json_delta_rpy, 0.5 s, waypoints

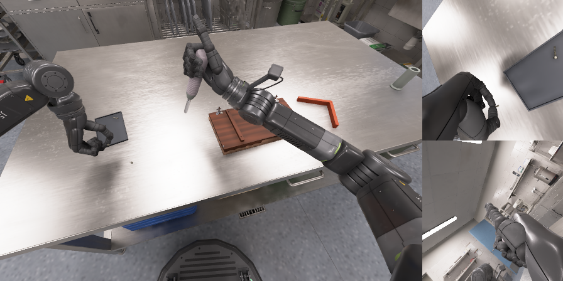R 515 48 298, -22 92 31, 94 12 32, 0, tips 66 95 80, 22 34 67, 5 30 60, -11 28 56, -27 36 70. L 470 280 46, 4 -59 -81, 47 -70 54, 0, tips 17 -38 107, 19 -51 108, 7 -43 71, -9 -40 63, -21 -39 57. Base. Camera 157 -4 490, 58 -5 -81, -6 -100 1

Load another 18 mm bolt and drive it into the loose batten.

{"right": {"position": {"x": -44.3, "y": 92.2, "z": -6.0}, "rotation": {"roll": 6.1, "pitch": 0.9, "yaw": 17.4}, "thumb": {"thumb_x": -2.0, "thumb_y": 0.9, "thumb_z": 0.0}, "index": {"index_x": 0.5, "index_y": 2.3, "index_z": -5.1}, "middle": {"middle_x": -0.1, "middle_y": 4.8, "middle_z": -3.9}, "ring": {"ring_x": -0.5, "ring_y": 3.1, "ring_z": -4.6}, "little": {"little_x": -0.1, "little_y": 0.5, "little_z": -3.8}}, "left": {"position": {"x": -13.2, "y": -17.9, "z": 0.5}, "rotation": {"roll": -6.8, "pitch": 11.7, "yaw": 17.5}, "grip": 0.01, "thumb": {"thumb_x": -0.2, "thumb_y": -0.9, "thumb_z": -0.1}, "index": {"index_x": 0.0, "index_y": 1.6, "index_z": -1.2}, "middle": {"middle_x": -0.1, "middle_y": 0.0, "middle_z": -0.2}, "ring": {"ring_x": -0.1, "ring_y": -0.1, "ring_z": 0.4}, "little": {"little_x": 0.2, "little_y": 0.0, "little_z": 0.3}}, "base": {"forward": 0.0, "left": -0.1, "turn_left": 0.0}}
